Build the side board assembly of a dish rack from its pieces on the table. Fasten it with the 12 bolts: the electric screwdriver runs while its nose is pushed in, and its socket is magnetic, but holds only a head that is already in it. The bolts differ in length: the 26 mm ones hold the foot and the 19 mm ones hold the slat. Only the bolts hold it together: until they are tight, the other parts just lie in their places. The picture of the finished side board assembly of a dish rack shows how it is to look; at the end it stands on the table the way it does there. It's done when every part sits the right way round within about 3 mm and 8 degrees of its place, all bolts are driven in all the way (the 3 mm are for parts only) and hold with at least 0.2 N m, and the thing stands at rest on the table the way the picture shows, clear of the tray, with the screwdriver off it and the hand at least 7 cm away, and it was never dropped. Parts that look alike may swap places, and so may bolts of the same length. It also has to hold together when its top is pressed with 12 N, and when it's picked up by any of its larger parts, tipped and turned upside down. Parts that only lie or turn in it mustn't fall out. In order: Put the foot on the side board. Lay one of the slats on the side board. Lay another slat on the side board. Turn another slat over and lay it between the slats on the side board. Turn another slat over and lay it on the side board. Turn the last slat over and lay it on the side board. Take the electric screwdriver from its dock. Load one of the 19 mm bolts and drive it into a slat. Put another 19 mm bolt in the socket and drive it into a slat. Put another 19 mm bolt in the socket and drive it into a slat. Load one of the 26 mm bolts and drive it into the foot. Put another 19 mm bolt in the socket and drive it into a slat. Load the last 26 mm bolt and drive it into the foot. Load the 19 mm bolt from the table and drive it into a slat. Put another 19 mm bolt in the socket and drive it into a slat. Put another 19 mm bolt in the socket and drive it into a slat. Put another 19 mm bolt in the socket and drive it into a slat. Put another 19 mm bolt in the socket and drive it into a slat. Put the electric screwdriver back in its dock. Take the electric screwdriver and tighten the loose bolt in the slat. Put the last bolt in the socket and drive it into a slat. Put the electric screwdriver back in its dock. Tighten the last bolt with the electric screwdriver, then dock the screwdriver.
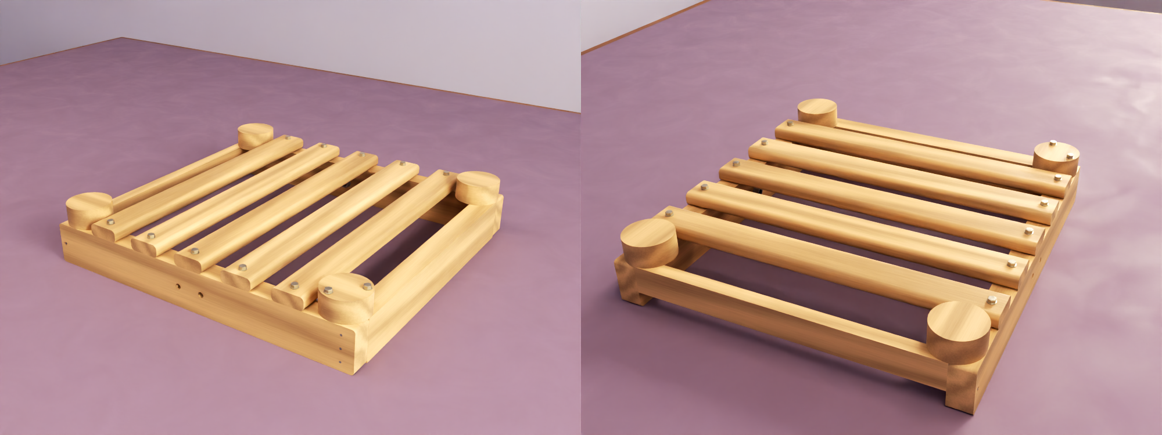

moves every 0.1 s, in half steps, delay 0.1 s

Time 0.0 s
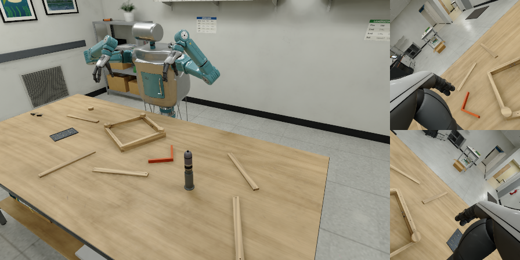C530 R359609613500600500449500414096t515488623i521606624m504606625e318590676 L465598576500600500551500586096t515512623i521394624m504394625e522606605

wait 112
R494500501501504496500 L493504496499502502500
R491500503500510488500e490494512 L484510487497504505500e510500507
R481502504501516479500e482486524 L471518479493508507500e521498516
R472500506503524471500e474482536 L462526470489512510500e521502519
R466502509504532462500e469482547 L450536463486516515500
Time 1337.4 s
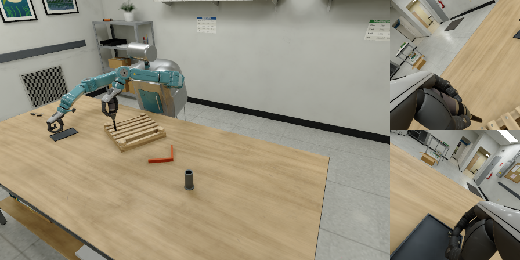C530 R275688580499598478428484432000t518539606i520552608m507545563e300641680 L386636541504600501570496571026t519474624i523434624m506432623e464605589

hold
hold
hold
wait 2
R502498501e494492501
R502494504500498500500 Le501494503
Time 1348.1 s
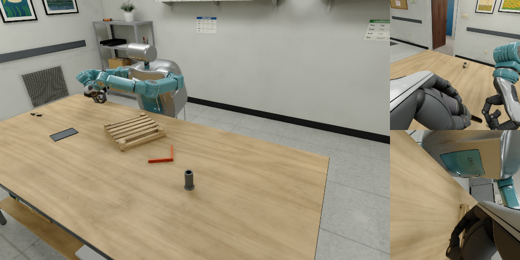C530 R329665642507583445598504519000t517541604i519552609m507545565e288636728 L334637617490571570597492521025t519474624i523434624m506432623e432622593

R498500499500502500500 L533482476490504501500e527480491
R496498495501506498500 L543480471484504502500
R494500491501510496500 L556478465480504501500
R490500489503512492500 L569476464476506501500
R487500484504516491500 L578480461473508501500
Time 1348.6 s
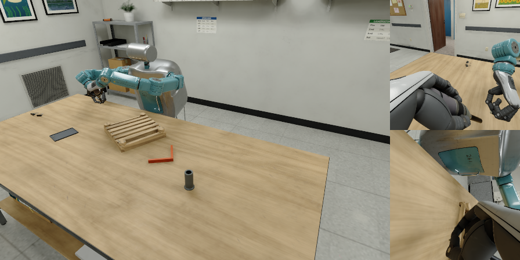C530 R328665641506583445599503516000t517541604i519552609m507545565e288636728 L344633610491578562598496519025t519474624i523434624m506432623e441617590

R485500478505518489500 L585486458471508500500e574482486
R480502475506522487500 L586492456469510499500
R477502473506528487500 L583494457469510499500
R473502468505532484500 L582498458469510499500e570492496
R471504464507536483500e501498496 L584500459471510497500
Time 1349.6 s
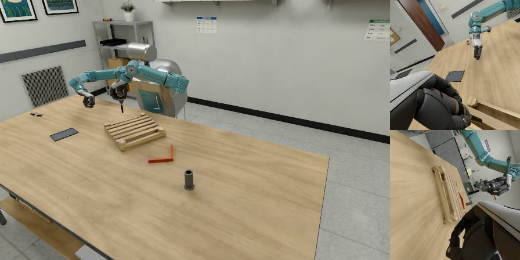C530 R314667624504588453588475460000t517541604i519552609m507545565e288638724 L388633586498599514600502504025t519474624i523434624m506432623e478614587

R459508449508552477500e499494483 L545506479482506498500
R457512448508554477500 L530506486488504497500
R459512449509554479500 L522502493492502497500
R458514451509554479500 L514500497
R455514452509556479500
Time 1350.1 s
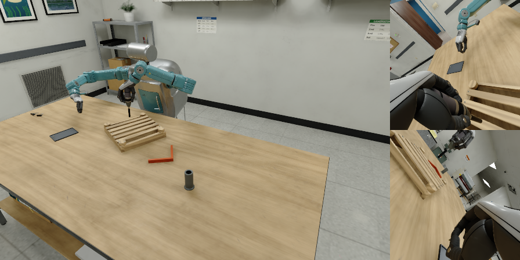C530 R303670611502592460552465422000t517541604i519552609m507545565e288638719 L399635580500600500600500499025t519474624i523434624m506432623e487616588

R457514453508556481500
R460514452507556483500
R461516450508556484500
R459518449508556484500
R459518454507554486500e509496446
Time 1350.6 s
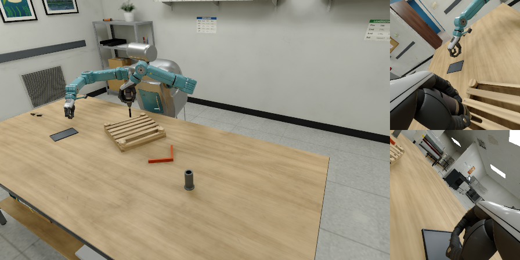C530 R292674599501594467501467406000t517541604i519552609m507545565e288636709 L400635580500600500600500499025t519474624i523434624m506432623e488616589

R461518458506550487500 Le502496501
R464516460507546490500
R468516465507544490500
R470516469505540492500
R474514471505536492500
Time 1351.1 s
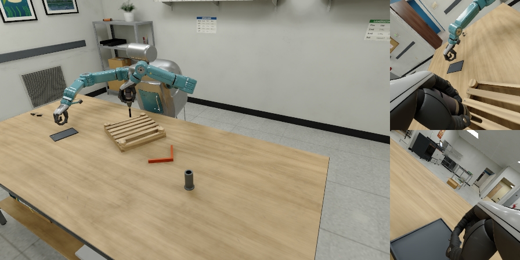C530 R282679588500596473456476413000t517541604i519552609m507545565e292636695 L400635580500600500600500499025t519474624i523434624m506432623e488615589

R479512474504530493500t501502500i501495497
R483510479503526495500i501495496m500500499
R487510484502522497500t501501500i501496497
R490508486502518497500
R492506490503512499500m500500501
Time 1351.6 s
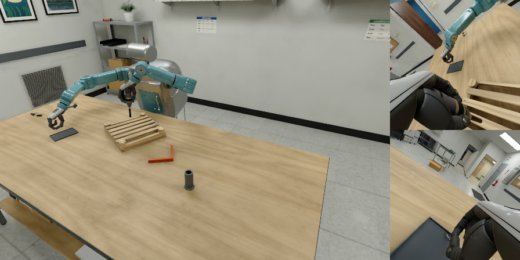C530 R277682581500597477433483427000t517541604i519552609m507545565e297638684 L400635580500600500600500499025t519474624i523434624m506432623e488615589

R493504493503510499500t501502500
R496500495i501495497m499500500
Ri501495496m500500499
Rt501501500i501496497
hold
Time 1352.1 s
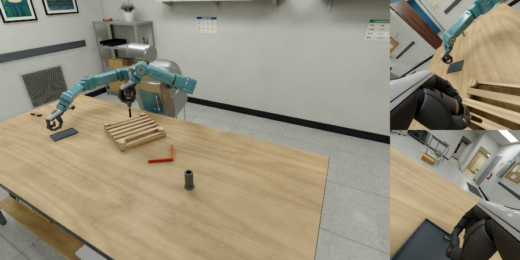C530 R275683579500598479428485432000t517541605i519552609m506545565e299638680 L400635580500600500600500499025t519474624i523434624m506432623e488615589

Rm500500501
Rt501502500i501495497
Ri500496497
Ri500495497
R500504500i500496497m500500499
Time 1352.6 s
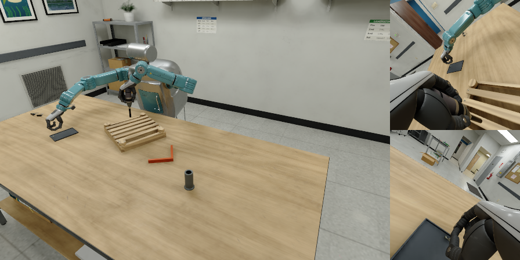C530 R275683579499598478428485432000t518541605i520552609m506545565e299638680 L400635580500600500600500499025t519474624i523434624m506432623e488615589

R500512500
R500522500m500500501
R500530500
R501532498
R501528498
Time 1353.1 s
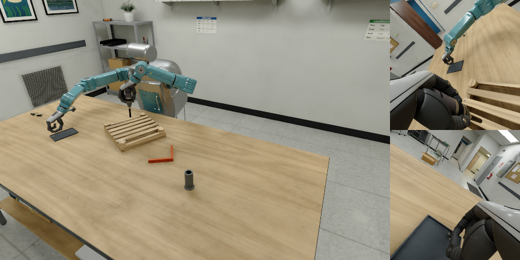C530 R275687579499598478428485432000t518541605i519552609m507544566e300640680 L400635580500600500600500499025t519474624i523434624m506432623e488615589

R500518500t501501500
R499510502t500499501i500500498m500500502
R499506502t500495501i500505498m500501504
R500502500t500494502i499507499m500499507
Rt500494501e500492500
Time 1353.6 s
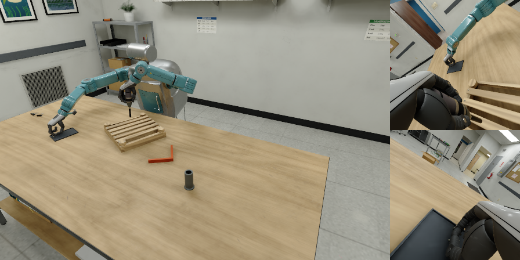C530 R275692579499598478428485432000t518540605i519553607m507544568e300642679 L400635580500600500600500499025t519474624i523434624m506432623e488615589

R502498501t500496501m500499504 Lm500515494
R499488502t500499500 Li498513496
R493476507
R487470513
R481472521 Lt502467486
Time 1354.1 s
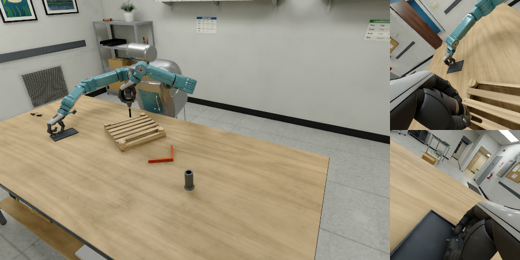C530 R275690580499598478428485432001t517535606i518559608m507543574e299640680 L400635580500600500600500499025t519473624i523434624m506432623e488615589

R481480521
R490490512498500499500
hold
R500500500
hold
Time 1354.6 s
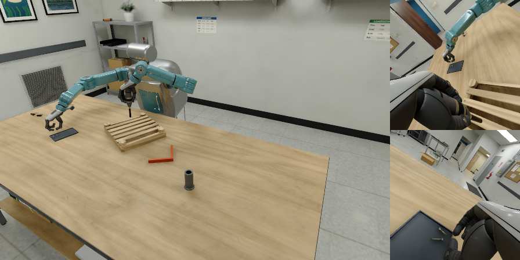C530 R271686583500598478428485432001t517535606i518559608m507543574e297638684 L400635580500600500600500499025t519473624i523434624m506432623e488615589

hold
Lt501467487
hold
hold
hold
hold
hold
hold
Lt500468486
hold
hold
hold
Lt500468487
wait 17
Lt499468487
hold
hold
Lt500468487
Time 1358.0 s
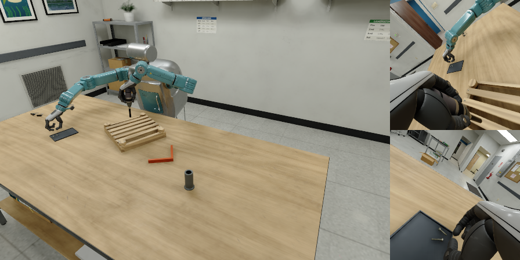C530 R271686583500598478428485432001t517535606i518559608m507543574e297638684 L400635580500600500600500499025t519473624i523434624m506432623e488615589

hold
hold
hold
hold
hold
hold
hold
hold
hold
hold
hold
hold
hold
hold
hold
hold
hold
hold
hold
hold
Lm500515493
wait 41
R502502497500494500500
R508506491500486500500
R514514485500482500500
R516518482500482500500
R513520487500482500500
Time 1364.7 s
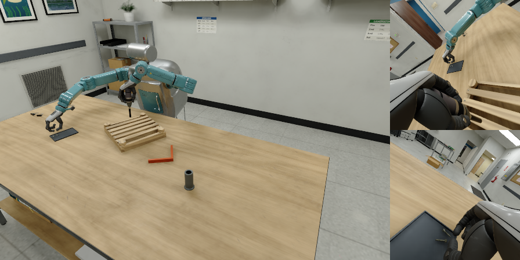C530 R273687582502598478434485427001t517535606i518559608m507543574e297639683 L400635580500600500600500499025t519473624i523434624m506432623e488615589

R508518491500480500500
R503516495500486500500
R501516498
R500514500
R500508500
